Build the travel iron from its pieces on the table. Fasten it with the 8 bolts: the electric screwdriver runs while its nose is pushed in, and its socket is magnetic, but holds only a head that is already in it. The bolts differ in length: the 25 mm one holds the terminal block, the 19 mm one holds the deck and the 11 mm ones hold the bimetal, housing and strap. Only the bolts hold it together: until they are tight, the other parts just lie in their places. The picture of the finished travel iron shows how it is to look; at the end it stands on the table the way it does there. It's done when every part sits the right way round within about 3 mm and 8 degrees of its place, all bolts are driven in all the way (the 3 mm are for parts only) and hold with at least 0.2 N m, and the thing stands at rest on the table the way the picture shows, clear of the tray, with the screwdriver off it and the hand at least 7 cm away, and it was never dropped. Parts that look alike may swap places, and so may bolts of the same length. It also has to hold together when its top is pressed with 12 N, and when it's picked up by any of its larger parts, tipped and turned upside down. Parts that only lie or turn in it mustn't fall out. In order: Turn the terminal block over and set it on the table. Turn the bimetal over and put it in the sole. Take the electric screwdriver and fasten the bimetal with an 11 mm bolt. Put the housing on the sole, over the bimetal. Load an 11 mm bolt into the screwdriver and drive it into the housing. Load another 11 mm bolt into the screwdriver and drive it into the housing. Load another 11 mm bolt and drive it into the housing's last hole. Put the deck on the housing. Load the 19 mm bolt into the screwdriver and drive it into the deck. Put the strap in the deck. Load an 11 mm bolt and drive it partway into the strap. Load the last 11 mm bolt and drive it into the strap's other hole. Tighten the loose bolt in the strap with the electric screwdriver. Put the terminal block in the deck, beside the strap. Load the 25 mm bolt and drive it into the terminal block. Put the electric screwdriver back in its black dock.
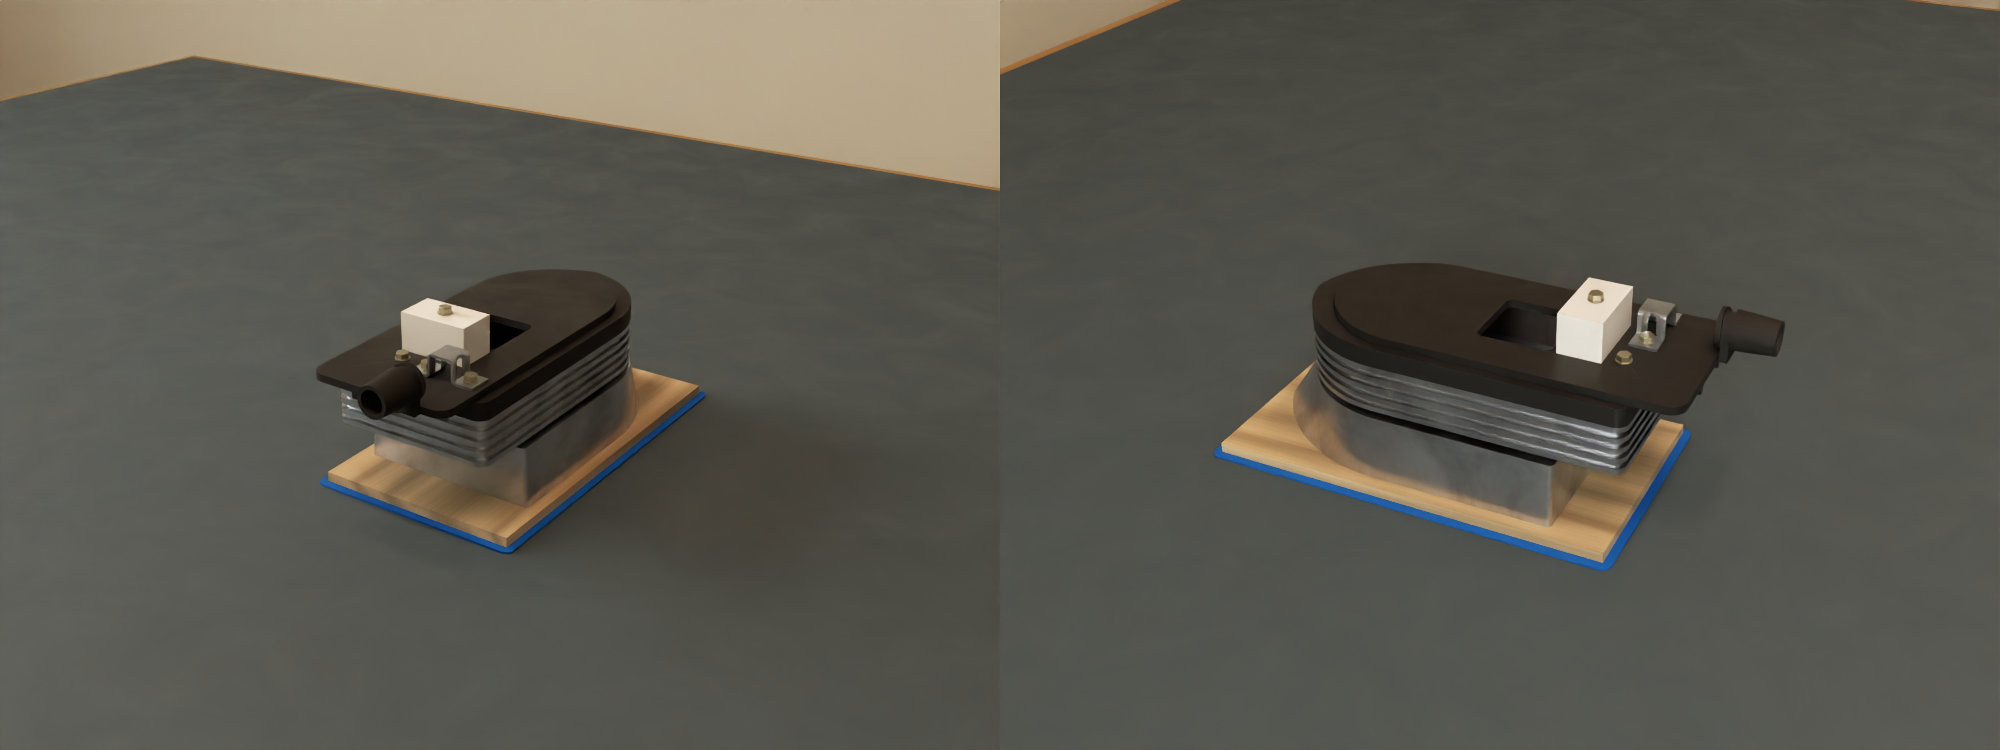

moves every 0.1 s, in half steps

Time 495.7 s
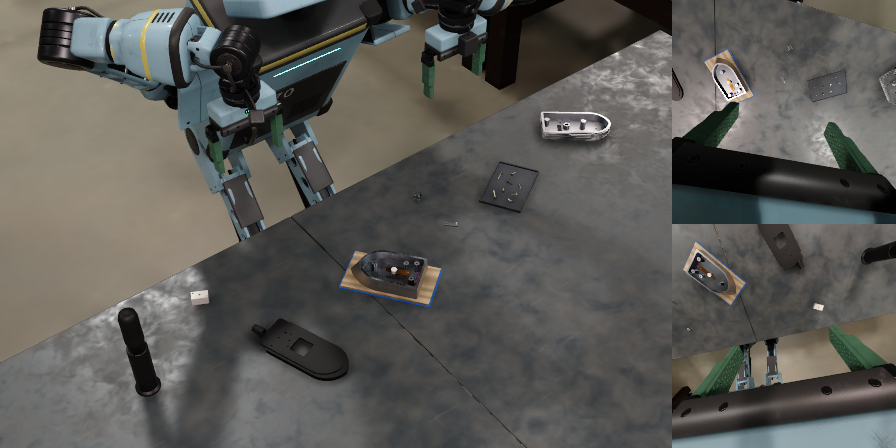C544 R447762574500600500418500442110e373711596 L542760622500600500582501557110e577740682

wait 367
R500502500 L500502500
hold
R500502500e500486498 L500502500e503492504
Re499474496 Le505484507
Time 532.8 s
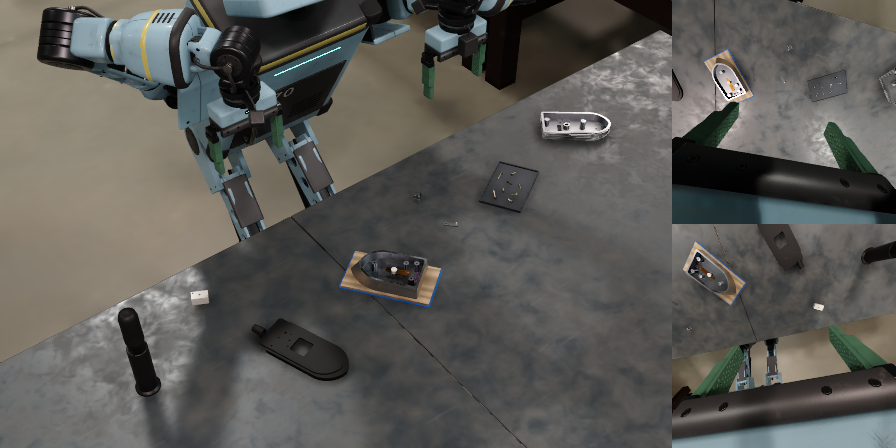C544 R447762574500600500418500442110e373710596 L542761622500600500582500557110e577740682

Re499470496 Le505480509
Re499474496 Le505484507
Re499474496 Le503484508
R500498500e500478498 L500500500
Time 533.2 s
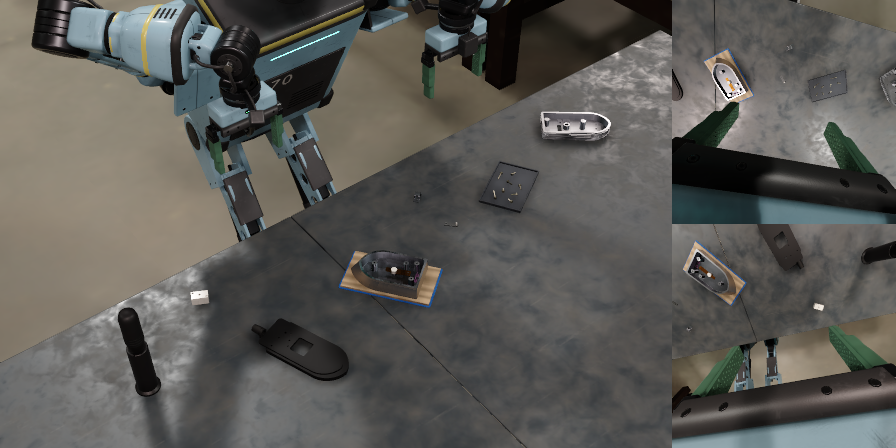C544 R447762574500600500418500442110e372704595 L542761622500600500582500557110e578736684

L500498500
hold
hold
hold
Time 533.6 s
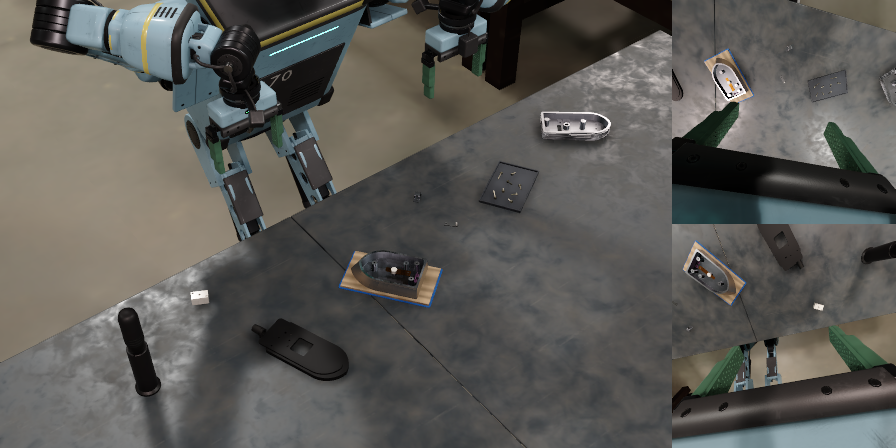C544 R447762574500600500418500442110e372703595 L542761622500600500582501557110e578735684

hold
hold
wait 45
R498502498
R489504491500498500500
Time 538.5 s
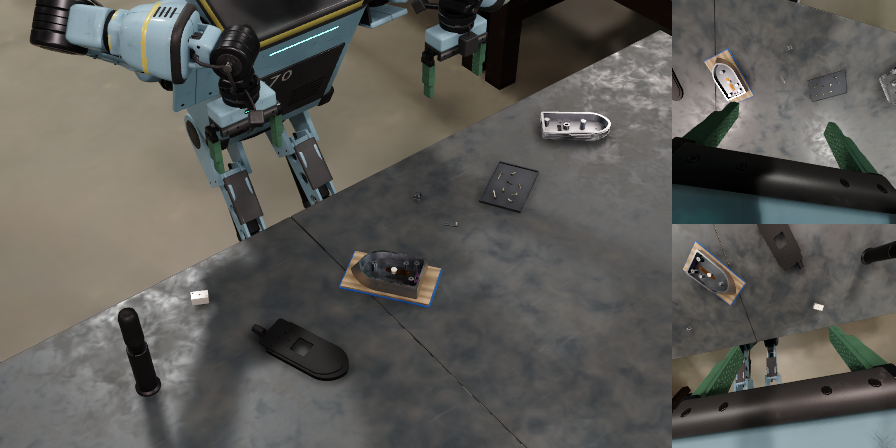C544 R446762574500600500418500442110e372703595 L542760622500600500582501557110e578735684

R475510481498494500500
R462518473496492501500
R449528467496488501500e460526502
R436536462496484503500
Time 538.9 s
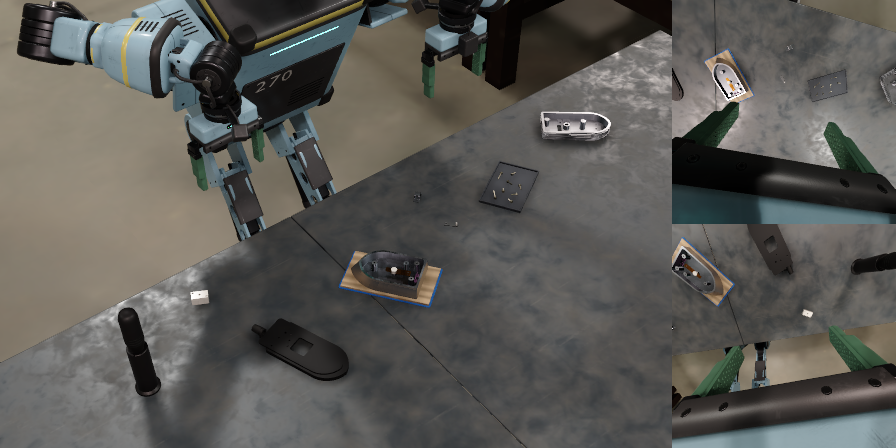C544 R437767567500600497423498436110e365707595 L542760622500600499582501557110e578735685

R428546462497482505500
R424558462499478504500e444556502
R423570466499474504500
R426578476501468504500e442576502
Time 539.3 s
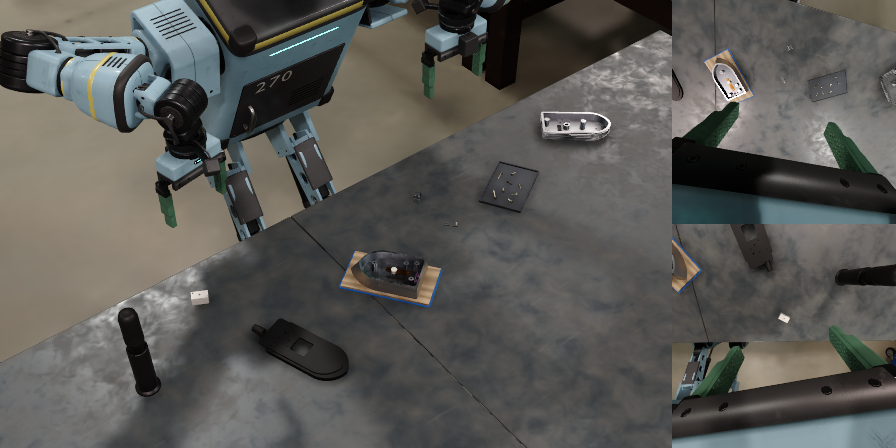C544 R420781560498600496437496423110e353721594 L542760622500600500582501557110e578735684

R434586487501464504500
R445594496503462504500e454588504
R460598502505460503500
R473596510504456501500
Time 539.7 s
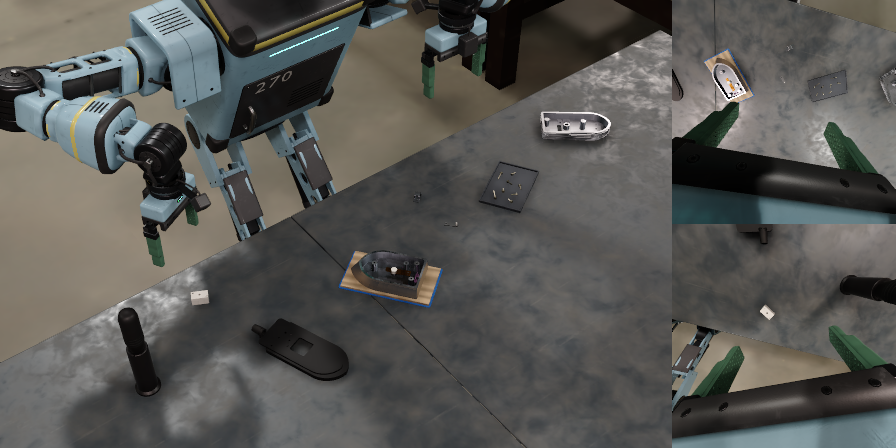C544 R409802559497600498463497407110e343740595 L542760622500600500582501557110e578735684

R486592518504456499500
R499584522502458500500e490582501
R509576523502458500500e498568500
R515566524502462498500
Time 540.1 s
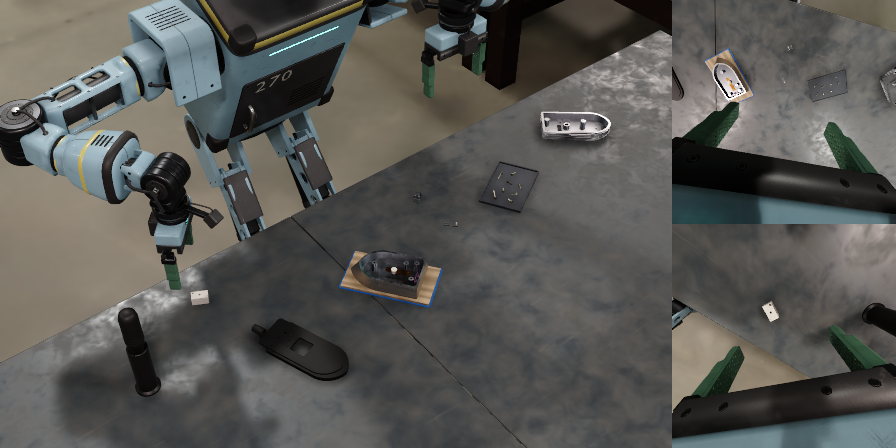C544 R409820564498600500495500400110e340760595 L542761622500600500582501557110e578735685

R519554522502468498500e504560501
R519536518500474498500
R516528514500482498500
R509520509502490500500
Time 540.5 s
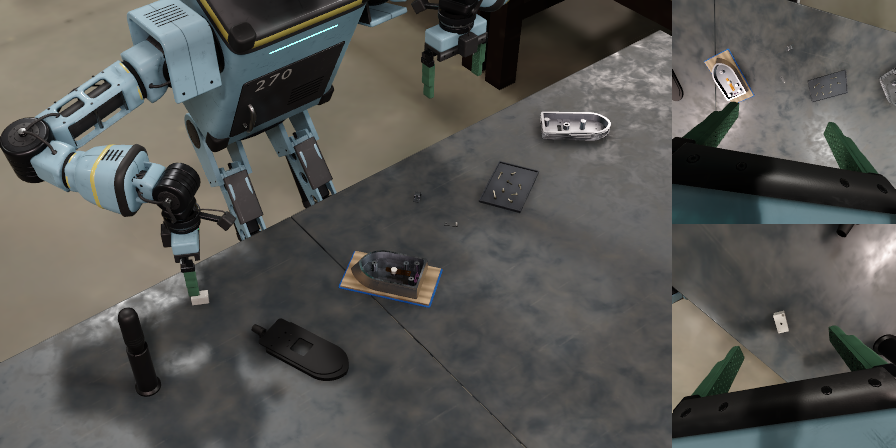C544 R413828567500600500513500401110e341770595 L542761622500600500582501557110e578734685

R505506503500496500500
hold
hold
hold
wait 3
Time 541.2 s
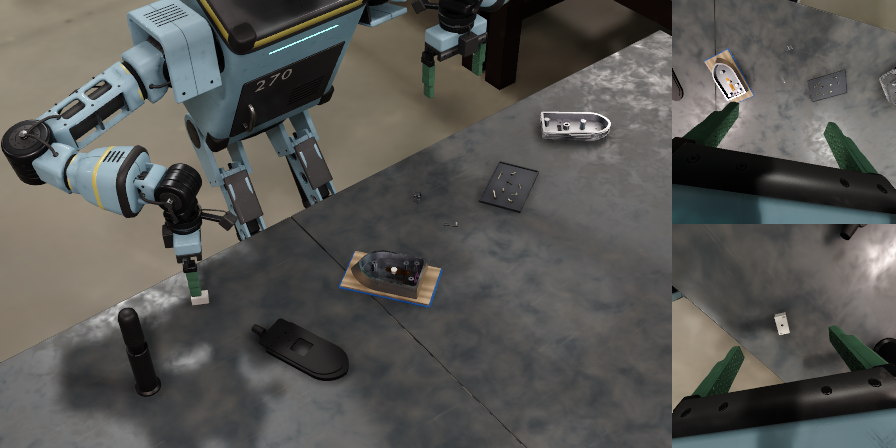C544 R413828568500600500514500401110e341772595 L542760622500600500582501557110e578734685

R500500500500500500460
R500506500500500500460
R500514498500500500460
R500526498500498500460
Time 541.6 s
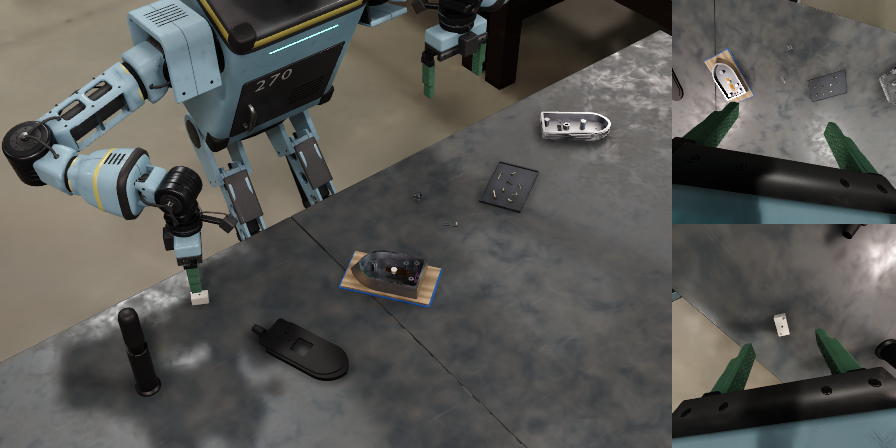C544 R413831567500600500514500401071e342773595 L542760622500600500582501557110e578734685

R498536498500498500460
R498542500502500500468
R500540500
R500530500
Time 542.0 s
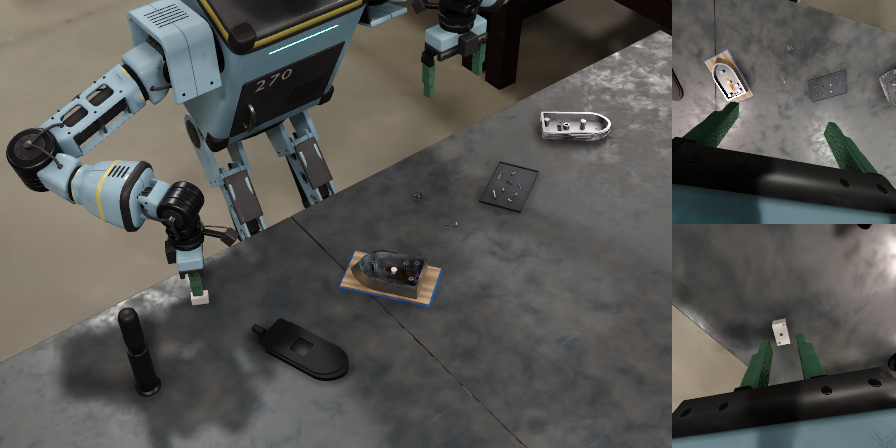C544 R413839567500600501514501401032e342777596 L542760622500600500582501557110e578734685

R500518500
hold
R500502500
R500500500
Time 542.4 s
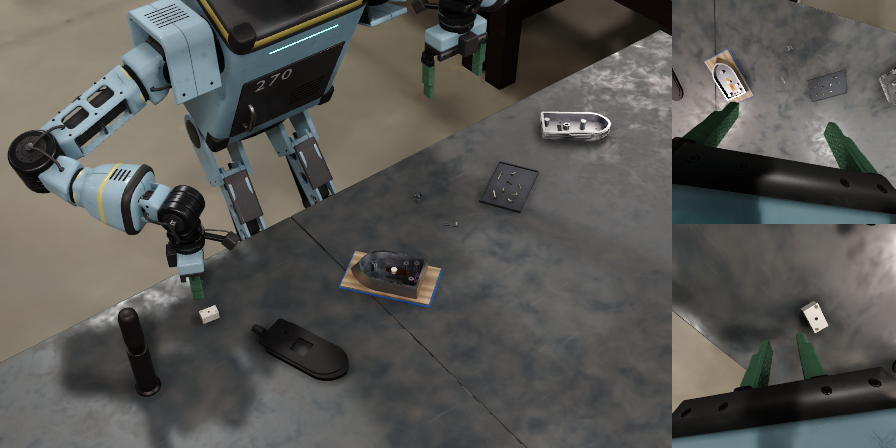C544 R413841567500600501514501401032e342779597 L542760622500600500582501557110e578734685

hold
hold
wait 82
R502500498500498498500
R503500494500494498500
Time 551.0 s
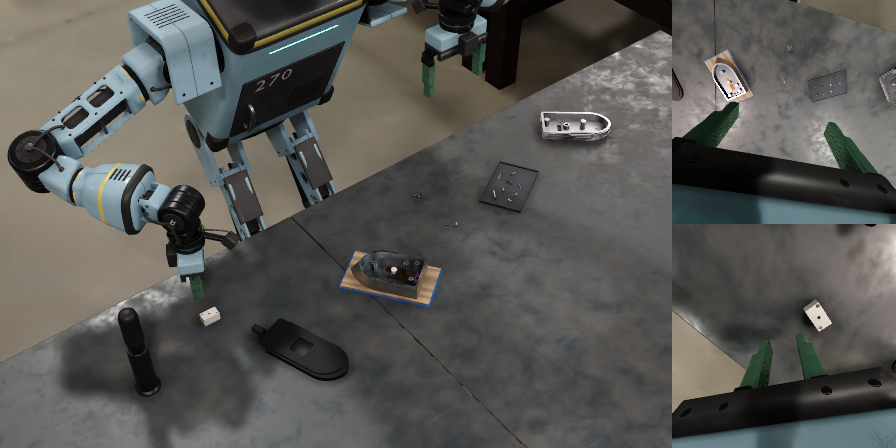C544 R413841567500600501515500401032e342778597 L542760622500600500582501557110e578734685

R506500487498486500500
R511500478498478500500
R516500470500470500500
R517500463500464500500
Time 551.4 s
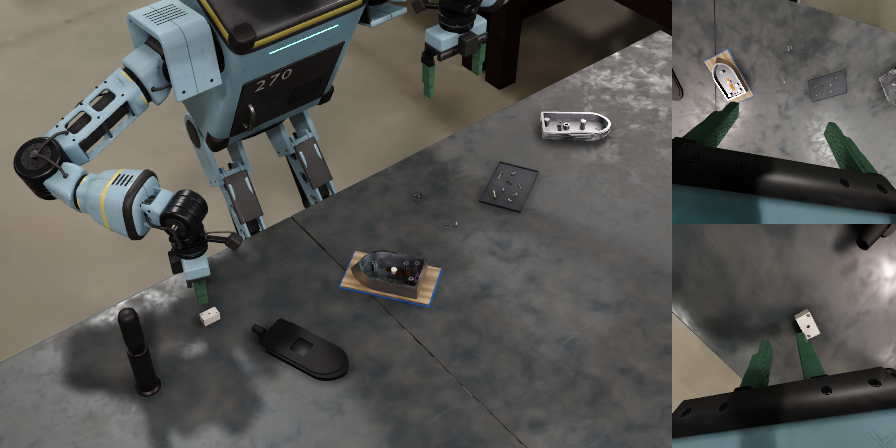C544 R416841562501600500531500405032e345783595 L542760622500600500582501557110e578734685

R517502465500466500500
R516500470500470500500
R513500478498476500500
R508500485498484500500
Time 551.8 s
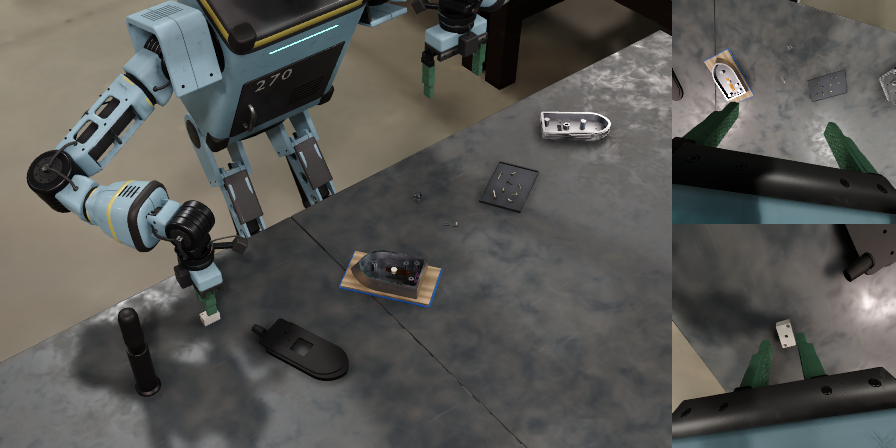C544 R419841556500600500552500415032e351788592 L542760622500600500582501557110e578734685

hold
R500500498500498500500
hold
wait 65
R500502500
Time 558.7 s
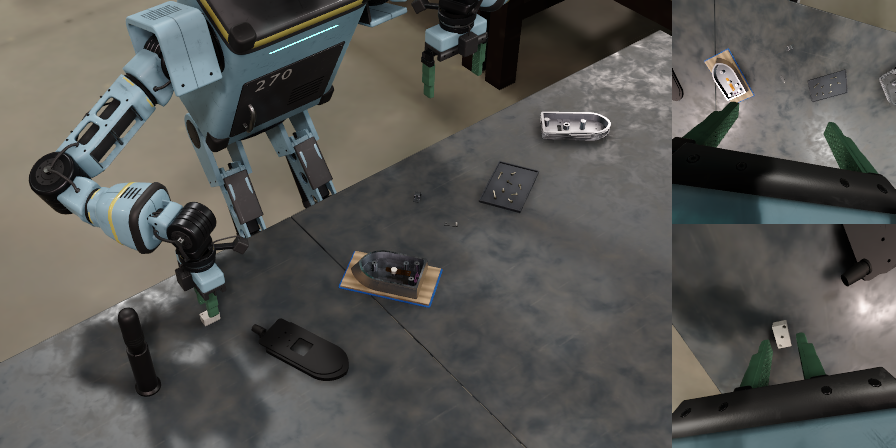C544 R419841555500600500555500416032e351789592 L542760622500600500582501557110e578734685

R500510500
R500518502
R499522504
R498524502
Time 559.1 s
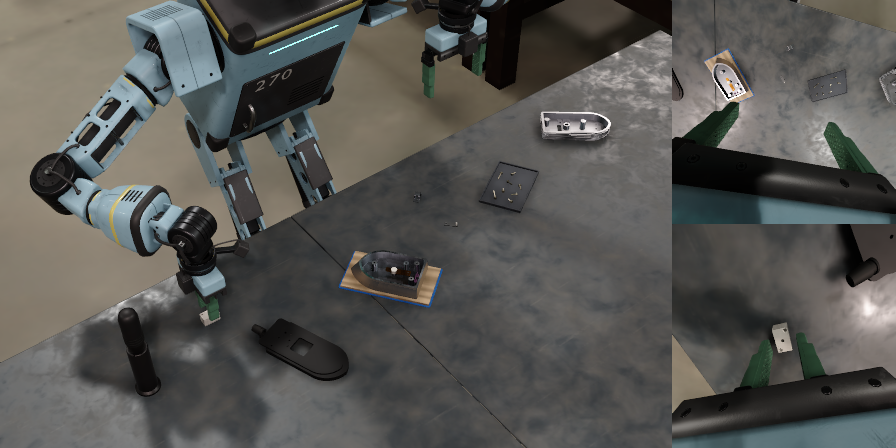C544 R419844555500600500555500416032e351790593 L542760622500600500582501557110e578734685

R500522502
R500516500
R500510500
R500506500
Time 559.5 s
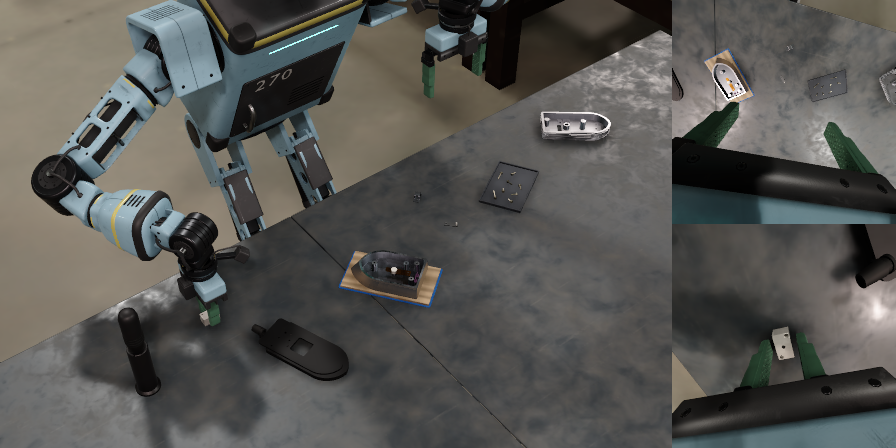C544 R419848555500600500555500416032e352791593 L542760622500600500582501557110e578734685

hold
R500500500500500500482
hold
hold
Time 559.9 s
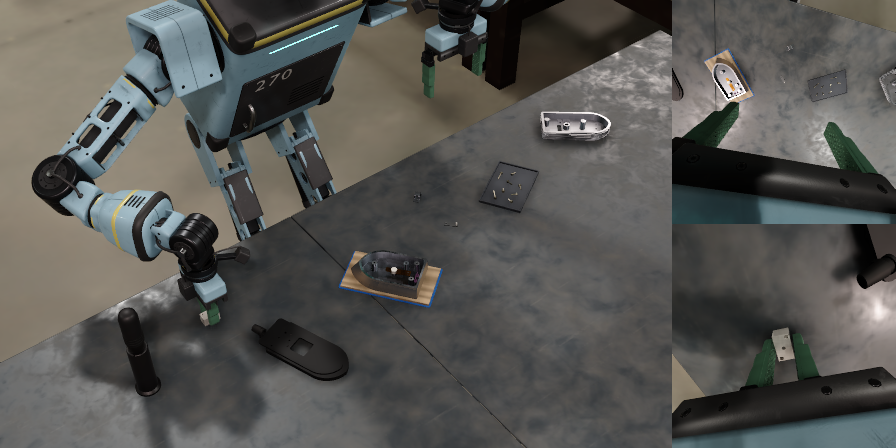C544 R419848555500600500555500416019e352791593 L542760622500600500582501557110e578734685

hold
hold
R500500500500500500493
R500500500500500500504
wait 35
R500498500 L498502500500500502460
R500494500 L496504499499496508460
R500486500 L492508497496492517460e508502517
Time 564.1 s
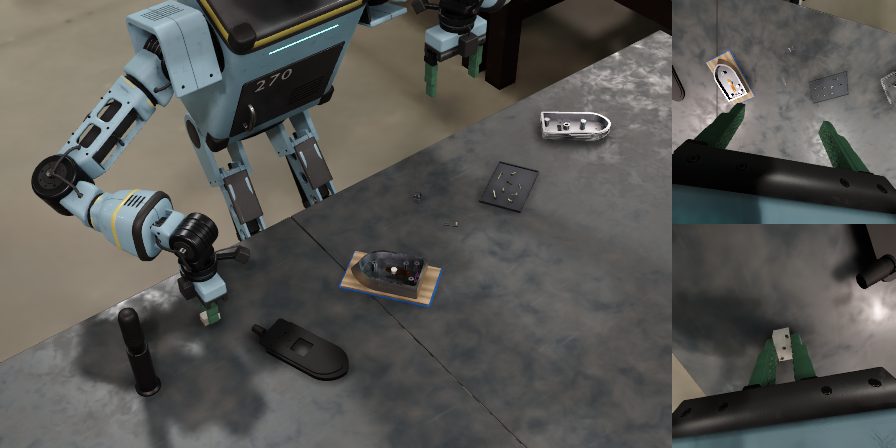C544 R419848555500600500555500416019e352791593 L542761622497600499581503558088e578735685

R502476500 L487512496494490527460
R511462505501500496500 L481514495491486538471e522528529
R526450511503500490500 L479518493488482546500
R541450519504500483500 L477522491489480552500
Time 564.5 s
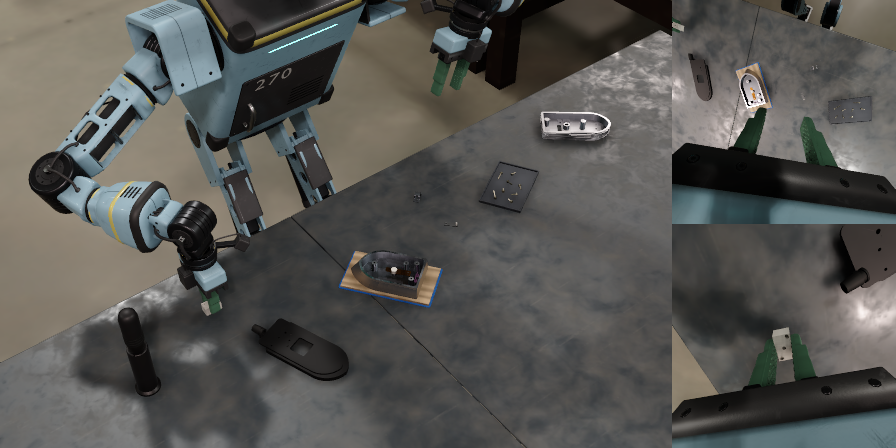C544 R422839556504600500555498416019e351788592 L538764621471595491570528565045e583740691

R558452528507500475500 L477524491489480554500
R571448533508502469500 L478518489489480552500
R578450536511504466500 L478518489489480552500
R578450538515506466500 L478516489489480552500
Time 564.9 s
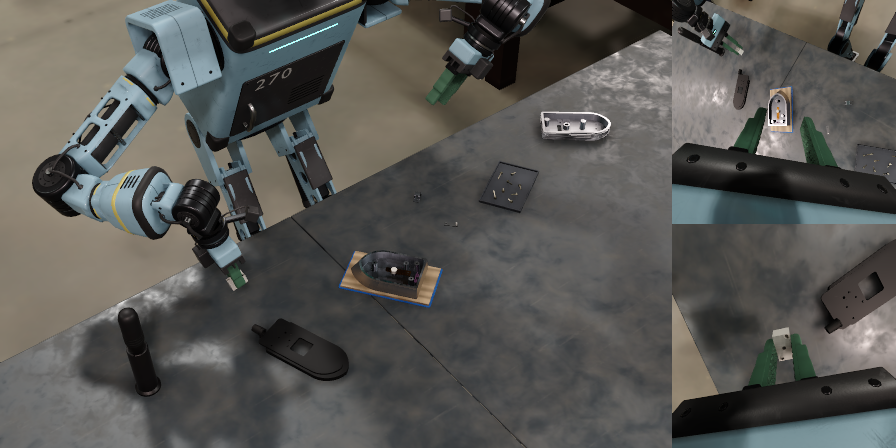C544 R437829564526596506552492415019e354791592 L533768619439575477542557571045e587755700

R580450539519508465500 L481516491489480552500
R578450540522508467500 L483514490487480552500
R578450540526508468500 L484514490487480552500
R578448538530508468500 L484514490489480552500
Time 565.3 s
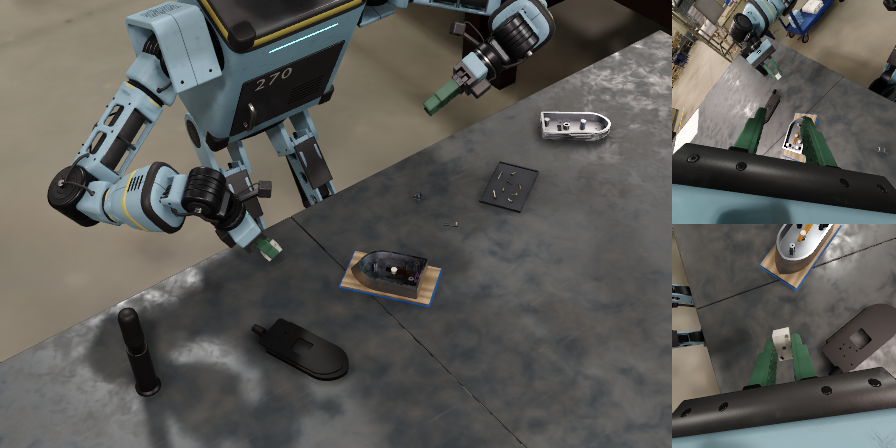C544 R454817573549585519545494411019e360797591 L529771616419543460505573568045e588770711

R578448538532510469500 L486512490489480552500
R576446540534510471500 L486512490488480548500
R576444542536508471500 L482510486492484542500
R574444540539508474500e554542495 L480508485493488533500
